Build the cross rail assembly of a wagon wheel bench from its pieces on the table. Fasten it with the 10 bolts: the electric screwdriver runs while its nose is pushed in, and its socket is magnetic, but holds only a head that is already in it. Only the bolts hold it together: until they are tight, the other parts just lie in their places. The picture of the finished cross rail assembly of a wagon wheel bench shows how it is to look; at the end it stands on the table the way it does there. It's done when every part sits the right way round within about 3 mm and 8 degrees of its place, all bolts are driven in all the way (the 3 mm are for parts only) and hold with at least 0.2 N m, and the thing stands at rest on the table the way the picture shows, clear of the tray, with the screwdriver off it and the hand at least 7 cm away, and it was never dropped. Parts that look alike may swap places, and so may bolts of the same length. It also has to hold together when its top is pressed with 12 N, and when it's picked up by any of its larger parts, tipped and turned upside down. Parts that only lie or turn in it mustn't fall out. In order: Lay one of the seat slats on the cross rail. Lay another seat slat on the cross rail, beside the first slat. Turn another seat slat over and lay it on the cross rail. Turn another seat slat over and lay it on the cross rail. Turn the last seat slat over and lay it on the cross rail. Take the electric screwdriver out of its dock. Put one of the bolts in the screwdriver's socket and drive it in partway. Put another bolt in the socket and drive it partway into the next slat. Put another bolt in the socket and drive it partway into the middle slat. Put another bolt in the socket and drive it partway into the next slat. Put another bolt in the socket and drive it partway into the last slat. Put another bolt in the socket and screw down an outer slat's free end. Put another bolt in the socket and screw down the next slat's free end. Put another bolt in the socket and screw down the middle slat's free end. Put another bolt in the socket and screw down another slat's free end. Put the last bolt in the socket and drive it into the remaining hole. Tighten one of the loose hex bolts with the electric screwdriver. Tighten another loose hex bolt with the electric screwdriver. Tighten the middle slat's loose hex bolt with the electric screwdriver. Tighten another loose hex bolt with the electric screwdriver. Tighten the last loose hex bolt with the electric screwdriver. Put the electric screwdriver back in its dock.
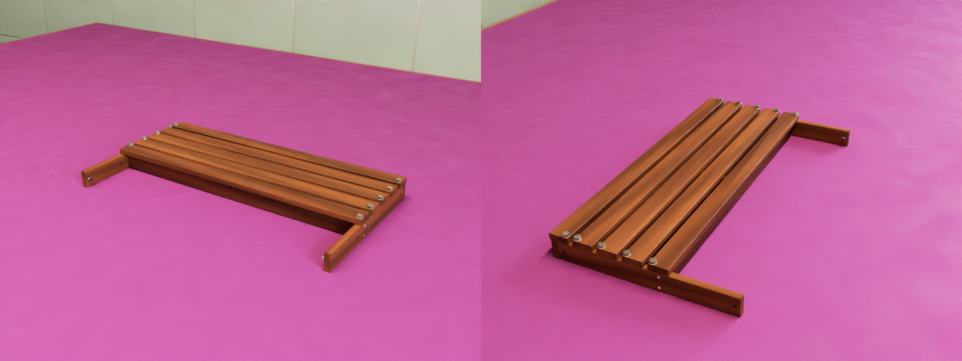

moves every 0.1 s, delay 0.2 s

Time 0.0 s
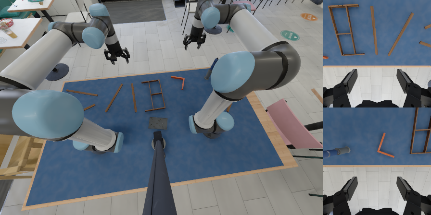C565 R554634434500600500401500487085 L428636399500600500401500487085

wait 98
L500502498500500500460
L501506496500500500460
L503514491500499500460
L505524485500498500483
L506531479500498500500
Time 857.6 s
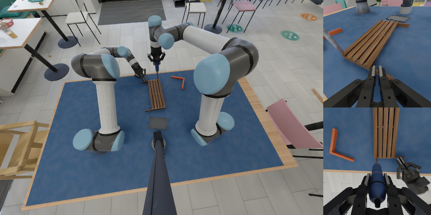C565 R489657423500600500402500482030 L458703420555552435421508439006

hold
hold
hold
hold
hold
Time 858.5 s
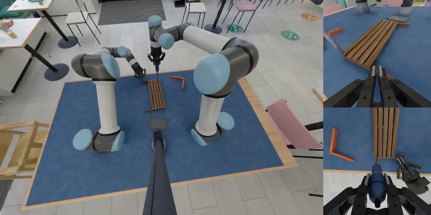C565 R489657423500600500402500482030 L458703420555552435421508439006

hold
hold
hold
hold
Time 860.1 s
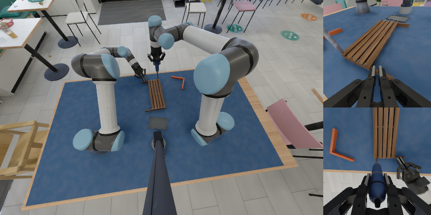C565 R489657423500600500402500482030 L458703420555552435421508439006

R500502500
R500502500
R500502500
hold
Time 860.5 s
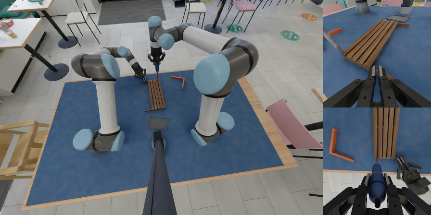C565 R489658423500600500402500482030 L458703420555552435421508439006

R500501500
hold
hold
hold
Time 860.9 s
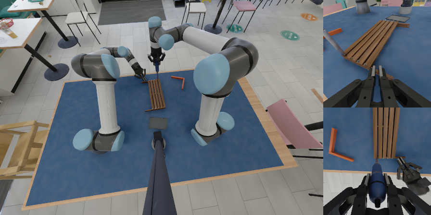C565 R489659423500600500402500482030 L458703420555553435421508439006

hold
hold
hold
hold
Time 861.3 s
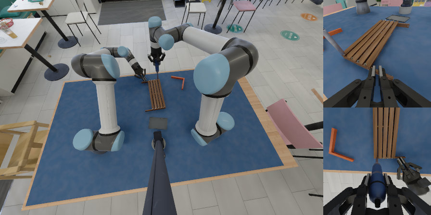C565 R489659423500600500402500482030 L458703420555553435421508439006

hold
hold
hold
hold
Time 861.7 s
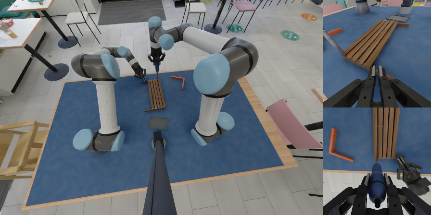C565 R489659423500600500402500482030 L458703420555553435421508439006

hold
hold
hold
hold
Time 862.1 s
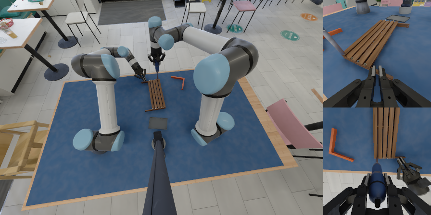C565 R488659423500600500402500482030 L458703420555552435421508439006

hold
hold
hold
hold
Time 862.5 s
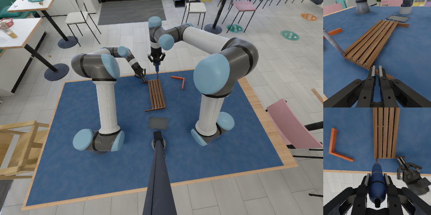C565 R488659423500600500402500482030 L458703420555552435421508439006

hold
hold
hold
hold
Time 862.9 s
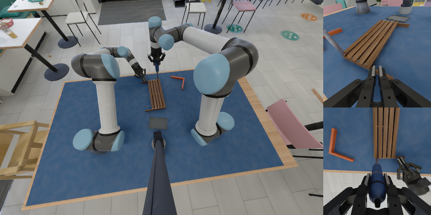C565 R488659423500600500402500482030 L458703420555552435421508439006

hold
hold
hold
hold
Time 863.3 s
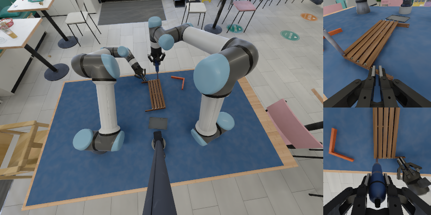C565 R489659423500600500402500482030 L458703420555553435421508439006

hold
hold
hold
hold
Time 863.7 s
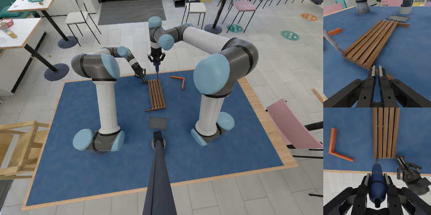C565 R489659423500600500402500482030 L458703420555553435421508439006

hold
hold
hold
hold
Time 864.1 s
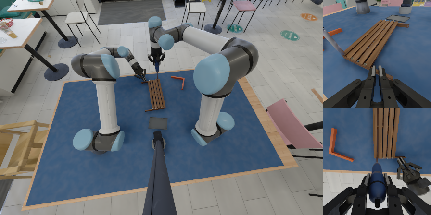C565 R489659423500600500402500482030 L458703420555553435421508439006

hold
hold
hold
hold
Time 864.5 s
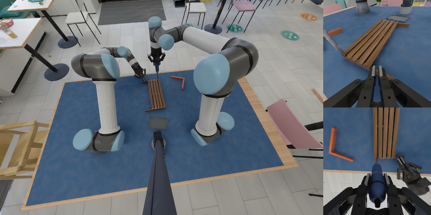C565 R489659423500600500402500482030 L458703420555553435421508439006

hold
hold
hold
hold
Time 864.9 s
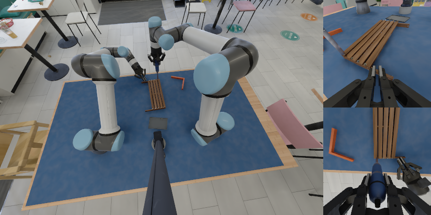C565 R489659423500600500402500482030 L458703420555553435421508439006

hold
hold
hold
hold
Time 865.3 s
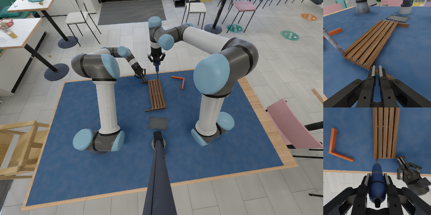C565 R489659423500600500402500482030 L458703420555553435421508439006

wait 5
R500501500
R500502500
R500504500
R500505500
hold
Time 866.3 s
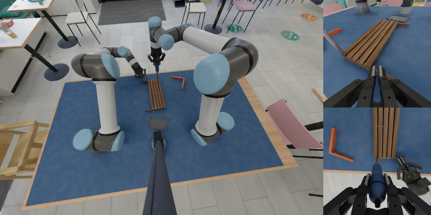C565 R488659423500600500402500482030 L458703420555553435421508439006

R500504500
hold
hold
hold
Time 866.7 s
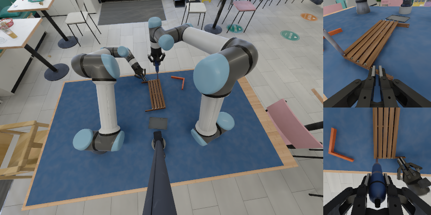C565 R488659424500600500402500482030 L458703420555553435421508439006

hold
hold
hold
hold
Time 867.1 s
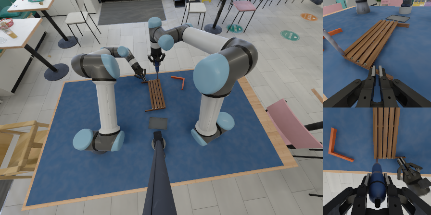C565 R488659424500600500402500482030 L458703420555553435421508439006

hold
hold
hold
hold
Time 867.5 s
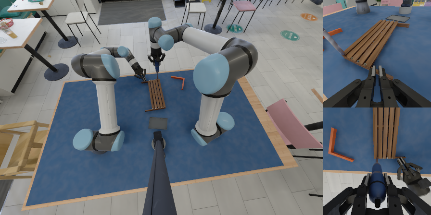C565 R488659424500600500402500482030 L458703420555553435421508439006

hold
hold
hold
hold
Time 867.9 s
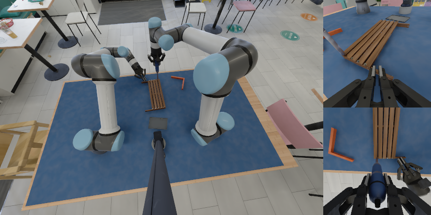C565 R488659424500600500402500482030 L458703420555553435421508439006

hold
hold
hold
hold
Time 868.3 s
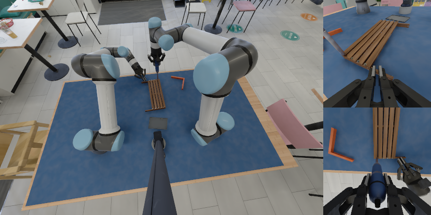C565 R488659424500600500402500482030 L458703420555553435421508439006

R500504500
R500505500
hold
hold
R500504500
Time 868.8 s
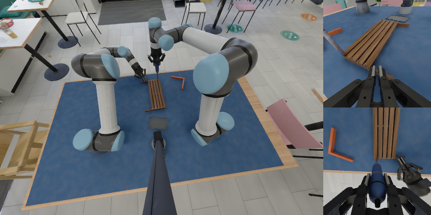C565 R488660424500600500402500482030 L458703420555553435421508439006

hold
R500505500
hold
hold
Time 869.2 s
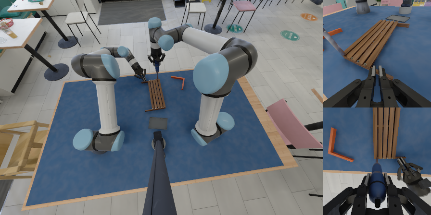C565 R488660424500600500402500482030 L458703420555553435421508439006

hold
hold
hold
R500504499
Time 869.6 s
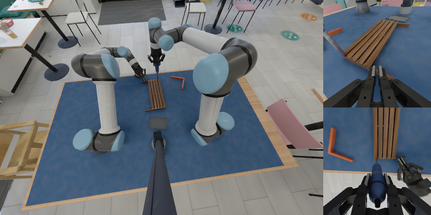C565 R488660424500600500402500482030 L458703420555553435421508439006

hold
hold
hold
hold
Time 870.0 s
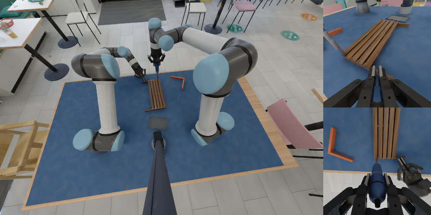C565 R488660423500600500402500482030 L458703420555553435421508439006

hold
R500504500
hold
R500505500
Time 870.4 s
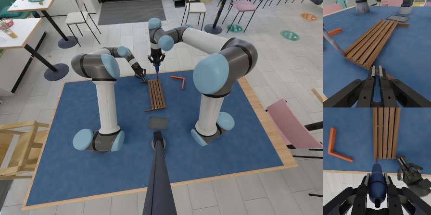C565 R488660423500600500402500482030 L458703420555553435421508439006

hold
hold
hold
hold
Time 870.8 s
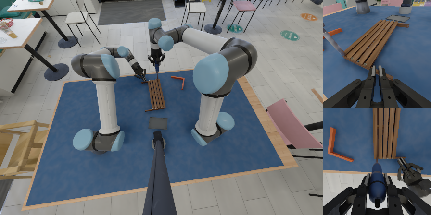C565 R488660424500600500402500482030 L458703420555553435421508439006

hold
hold
hold
hold
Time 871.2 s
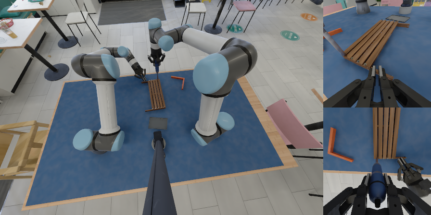C565 R488660424500600500402500482030 L458703420555553435421508439006

hold
hold
hold
hold
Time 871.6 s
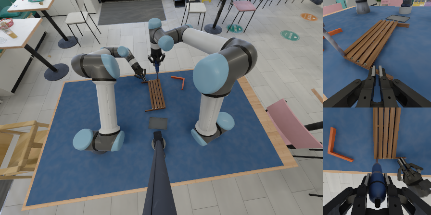C565 R488660424500600500402500481030 L458703420555553435421508439006

hold
hold
hold
hold
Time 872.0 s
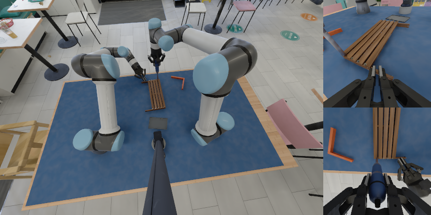C565 R488660424500600500402500482030 L458703420555553435421508439006

hold
hold
hold
hold
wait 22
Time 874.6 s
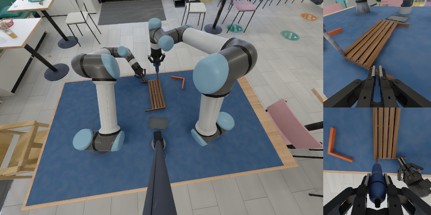C565 R488661424500600500402500482030 L458703420555553435421508439006

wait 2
R500503500
R500499500
R500494500
R498487499
R495479499
